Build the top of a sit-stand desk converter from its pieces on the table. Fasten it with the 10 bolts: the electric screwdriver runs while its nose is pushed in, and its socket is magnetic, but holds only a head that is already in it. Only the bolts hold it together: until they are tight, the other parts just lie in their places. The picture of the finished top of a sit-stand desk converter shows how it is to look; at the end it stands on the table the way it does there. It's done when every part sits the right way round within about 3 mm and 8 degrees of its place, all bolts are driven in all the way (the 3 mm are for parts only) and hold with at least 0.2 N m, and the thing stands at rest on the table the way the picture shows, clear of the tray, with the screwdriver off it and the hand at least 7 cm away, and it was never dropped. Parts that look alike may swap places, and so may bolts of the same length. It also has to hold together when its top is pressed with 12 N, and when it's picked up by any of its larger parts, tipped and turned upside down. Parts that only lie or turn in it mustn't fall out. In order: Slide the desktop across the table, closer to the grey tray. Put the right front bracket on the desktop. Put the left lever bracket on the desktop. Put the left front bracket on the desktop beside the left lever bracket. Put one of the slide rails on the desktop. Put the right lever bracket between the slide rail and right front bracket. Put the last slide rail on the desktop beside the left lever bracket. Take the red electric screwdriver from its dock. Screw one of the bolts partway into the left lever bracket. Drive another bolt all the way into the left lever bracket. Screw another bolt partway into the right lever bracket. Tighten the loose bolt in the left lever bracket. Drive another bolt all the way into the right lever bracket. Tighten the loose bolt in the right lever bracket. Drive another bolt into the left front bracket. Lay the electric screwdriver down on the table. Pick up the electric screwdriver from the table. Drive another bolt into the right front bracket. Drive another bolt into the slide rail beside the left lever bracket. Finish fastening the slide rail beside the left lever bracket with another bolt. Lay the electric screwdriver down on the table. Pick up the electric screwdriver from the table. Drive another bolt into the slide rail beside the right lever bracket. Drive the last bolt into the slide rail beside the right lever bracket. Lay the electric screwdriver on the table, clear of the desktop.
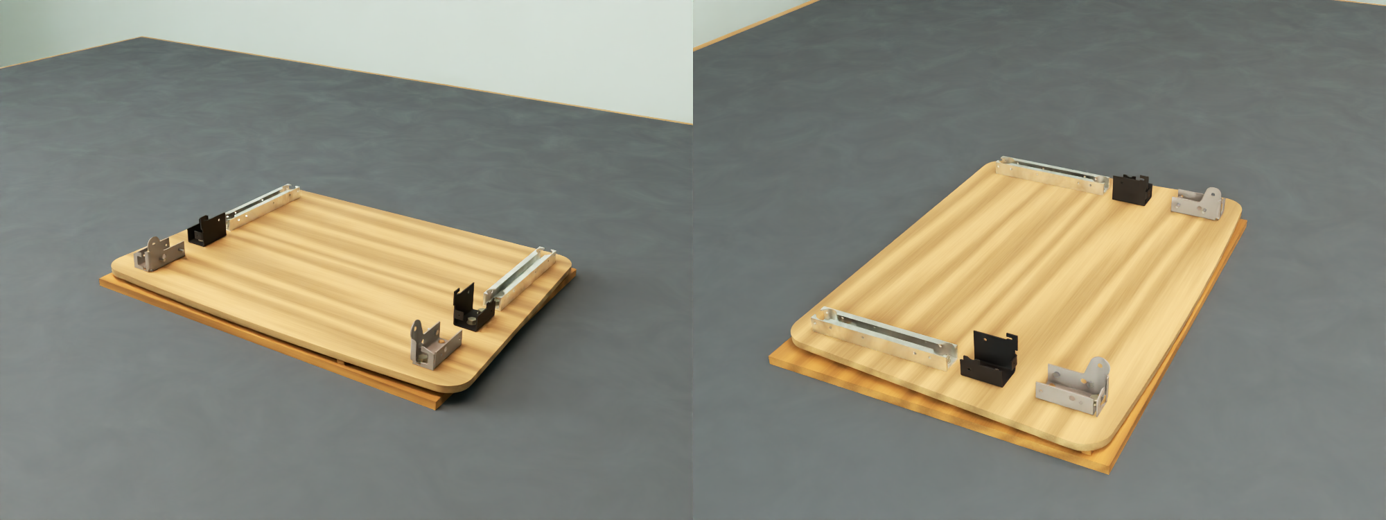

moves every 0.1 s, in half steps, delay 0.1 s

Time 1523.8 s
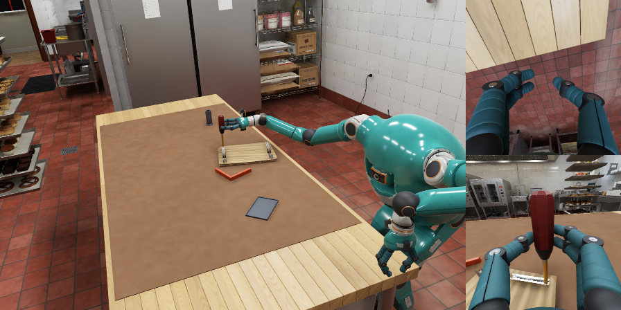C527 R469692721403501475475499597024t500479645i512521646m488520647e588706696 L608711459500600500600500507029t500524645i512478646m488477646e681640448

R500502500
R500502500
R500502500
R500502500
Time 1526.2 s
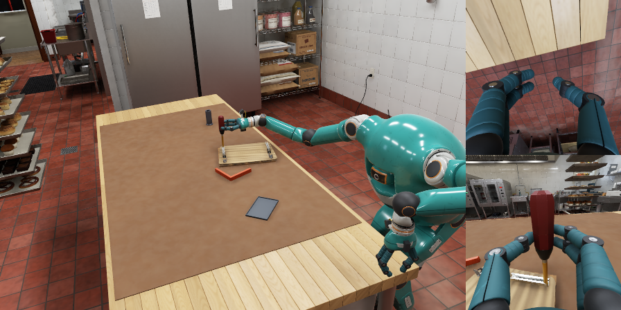C527 R470692721403500475475498597024t500479645i512521646m488520646e587706695 L608711459500600500600500507029t500524645i512478646m488477646e681640448

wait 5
R500508500
hold
R500510500
hold
Ri500478491
hold
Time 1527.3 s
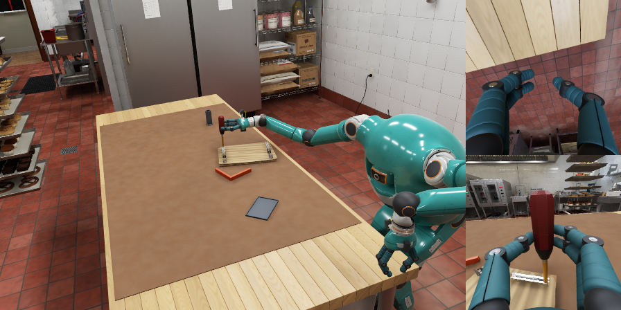C527 R470693721403500475475498597024t500479645i512521646m488520646e588706695 L608711459500600500600500507029t500524645i512478646m488477646e681640448

R500510500
hold
hold
R499510501
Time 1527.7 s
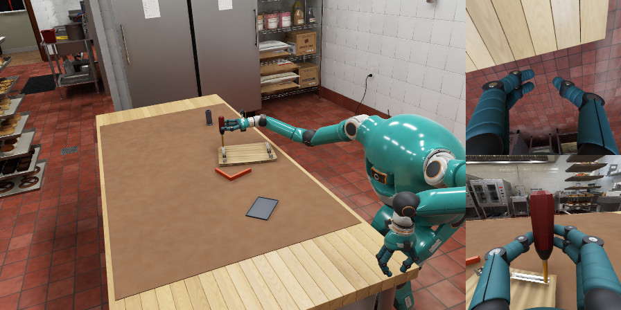C527 R470693720403500475475498597024t500479645i512521646m488520646e588707695 L608711459500600500600500507029t500524645i512478646m488477646e681640448

hold
hold
R500510500
hold
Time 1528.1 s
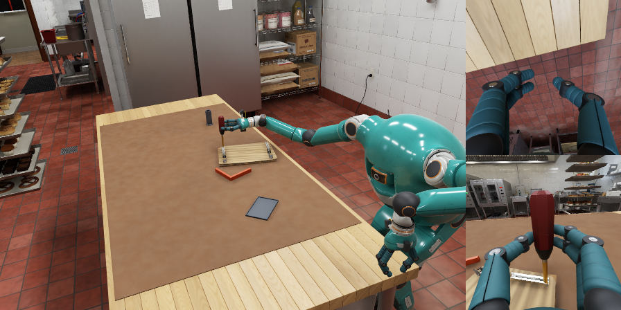C527 R470693721403500475475499597024t500479645i512521646m488520646e587706695 L608711459500600500600500507029t500524645i512478646m488477646e681640448

hold
hold
R499512501
hold
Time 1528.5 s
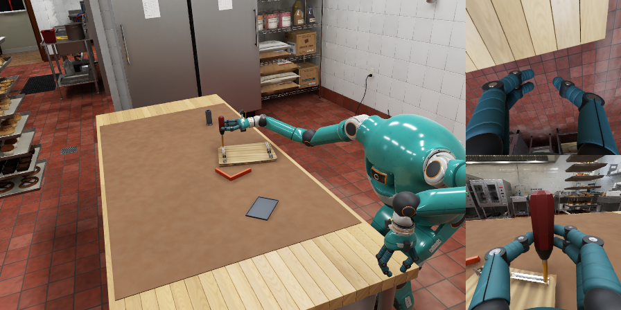C527 R470693721403500475475499597024t500479645i512521646m488520646e587706695 L608711459500600500600500507029t500524645i512478646m488477646e681640448

hold
R499510499500500497500
hold
R500510500
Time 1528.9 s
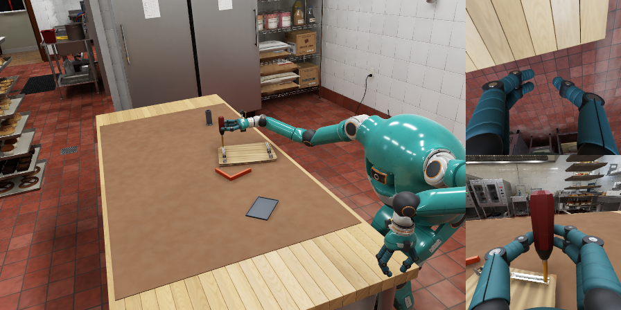C527 R469693721403500475475499597024t500479645i512521646m488520646e587706695 L608711459500600500600500507029t500524645i512478646m488477646e681640448

hold
R500512500
hold
R500514500
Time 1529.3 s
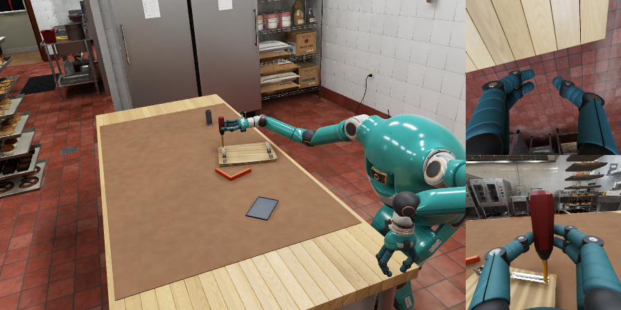C527 R470693721403500475475499597024t500479645i512521646m488520646e587707695 L608711459500600500600500507029t500524645i512478646m488477646e681640448

hold
hold
hold
R500514500
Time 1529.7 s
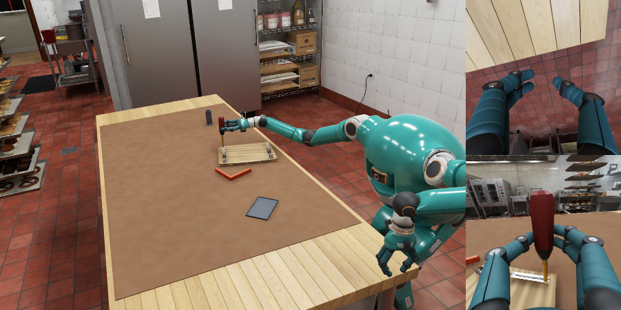C527 R470694721403500475475499597024t500479645i512521646m488520646e587707695 L608711459500600500600500507029t500524645i512478646m488477646e681640448

hold
hold
hold
hold
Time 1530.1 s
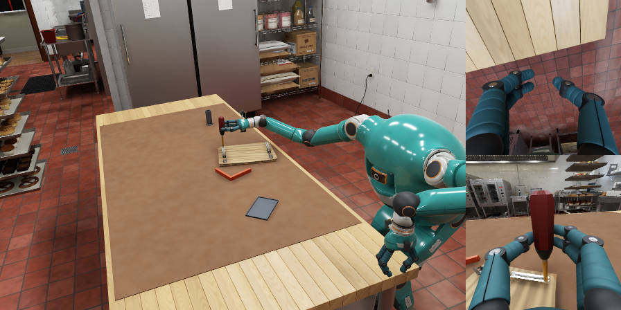C527 R470694721403500475475499597024t500479645i512521646m488520646e588707695 L608711459500600500600500507029t500524645i512478646m488477646e681640448

Rt500529486
hold
Rt500528487
Rt500525489i500474489m500472488
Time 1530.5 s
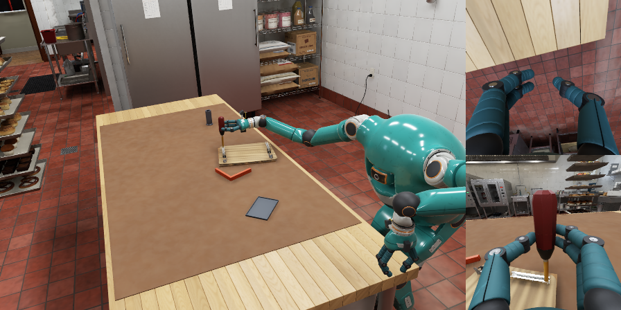C527 R470694720403500474474499597024t500481644i512522646m488522647e587707695 L608711459500600500600500507029t500524645i512478646m488477646e681640448

R499512501m500474488
Ri500476490m500475489
Rt500528487i500477491
R500512500
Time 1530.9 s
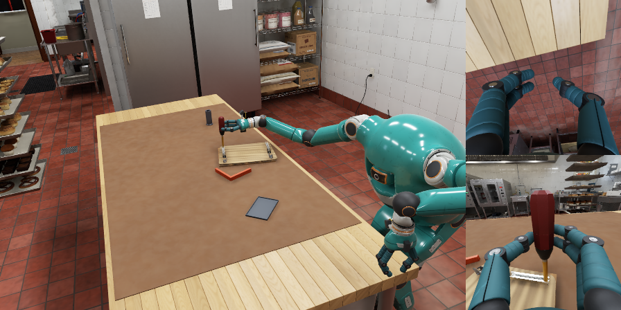C527 R469694721403500475475499597024t500480645i512521646m488520647e587707695 L608711459500600500600500507029t500524645i512478646m488477646e681640448

hold
hold
hold
hold
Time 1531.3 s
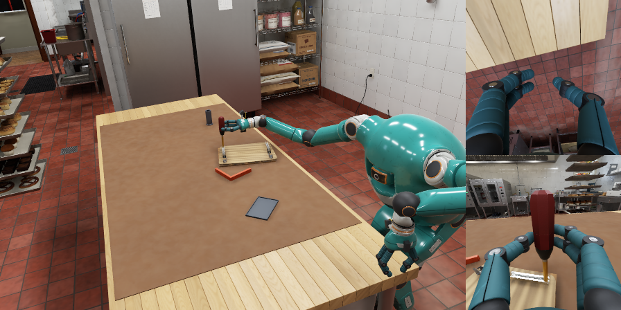C527 R470694721403500475475499597024t500480645i512521646m488521647e587707695 L608711459500600500600500507029t500524645i512478646m488477646e681640448

hold
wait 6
R500510500t500526488i500478491m500477490
R500506500500498497500t500525489i500479492m500478491
R500502500500496497500t500524489i500480492
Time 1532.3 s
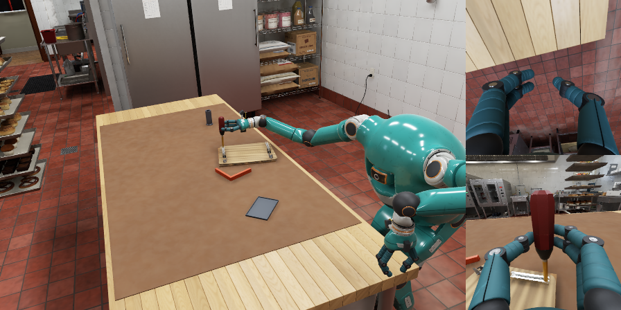C527 R470694720403500475475499597024t500480645i512521646m488521647e587706695 L608711459500600500600500507029t500524645i512478646m488477646e681640448

R500500500499494499500t500524490i500481493m500479492
R499498501500496500500t500523490
R499496501
R500494500500498500500m500480492
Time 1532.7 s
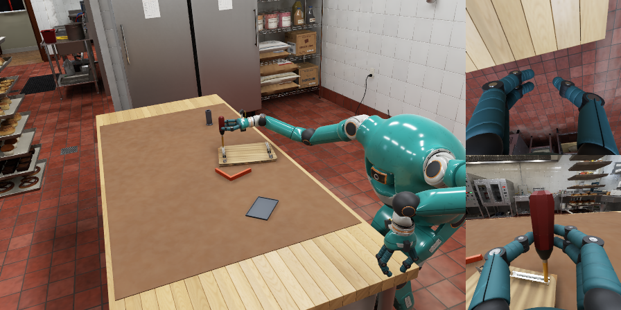C527 R469693721404501472472499596024t500479645i512521646m488520647e586705695 L608711459500600500600500507029t500524645i512478646m488477646e681640448

R500492500
R500492500500496500500i500482493
R500492500500496500500
R500492500500496500500
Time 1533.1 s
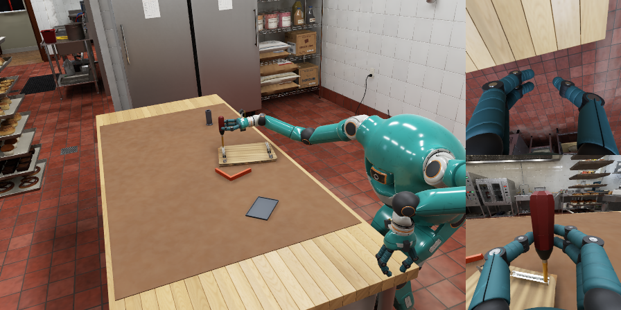C527 R469693721405501469469499595024t500479645i512521646m488520647e585703695 L607711459500600500600500507029t500524645i512478646m488477646e681640448

R501492499500496500500
R501492499500496500500
R501500501500496500500t500523491
R500496500
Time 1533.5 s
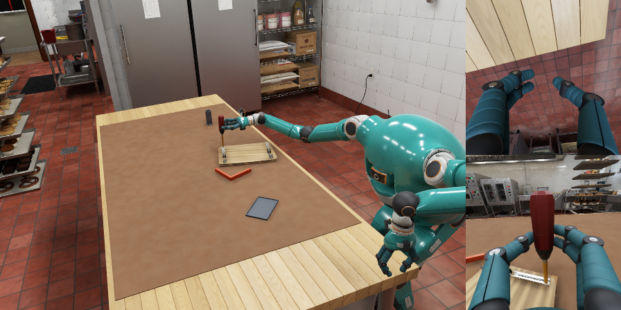C527 R470692721406501467467499594024t500479645i512521646m488520647e584701695 L608711459500600500600500507029t500524645i512478646m488477646e681640448

R500486500500502500500
R500478500500506500500i500483494
R501480499m500481493
R500486500
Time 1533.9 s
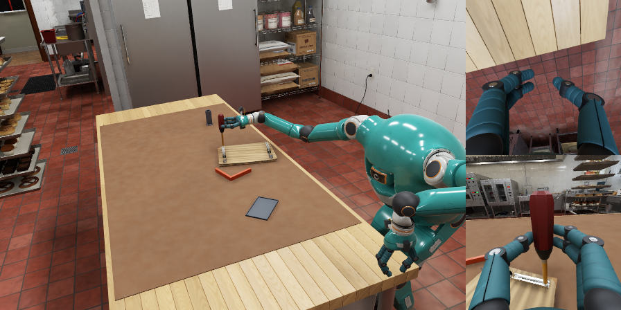C527 R469689721405501469469499595024t500479646i512521645m488520646e585701696 L608711459500600500600500507029t500524645i512478646m488477646e681640448

hold
hold
hold
hold
hold
hold
hold
Rt500524490
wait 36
Rt500524489
hold
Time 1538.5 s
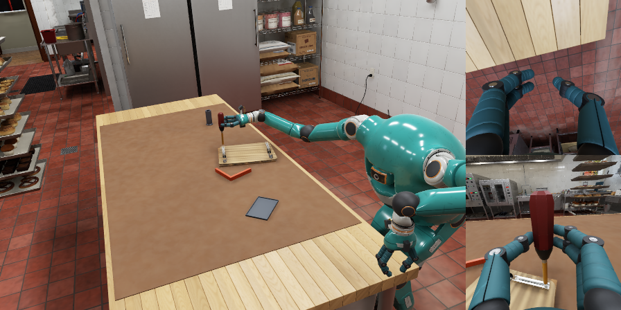C527 R469688721405501469469499595024t500479646i512521645m488520646e585701696 L608711459500600500600500507029t500524645i512478646m488477646e681640448

hold
hold
Rt500524490
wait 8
Ri500483495
hold
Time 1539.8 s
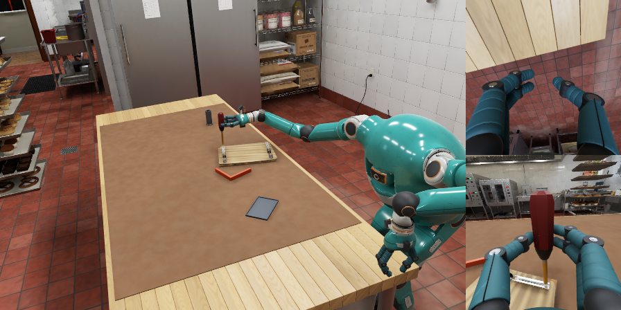C527 R469688721405501469469499595024t500479646i512521646m488520646e585701696 L608711459500600500600500507029t500524645i512478646m488477646e681640448

hold
Ri500483494
hold
hold
hold
hold
hold
hold
hold
hold
hold
hold
Rm500481493
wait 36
Ri500482493
hold
R500504500500500503500m500482493
